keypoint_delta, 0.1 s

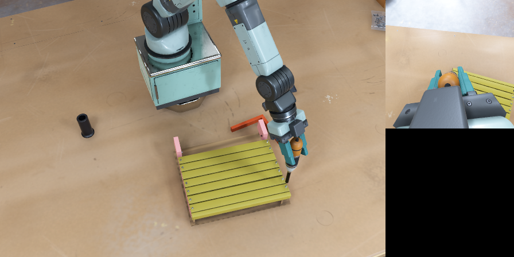R 236 972 663, 30 87 -40, -79 0 -61, 39. Camera 1219, -4 78 62, 100 5 0

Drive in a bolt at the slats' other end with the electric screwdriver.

R501500501494500494510500505
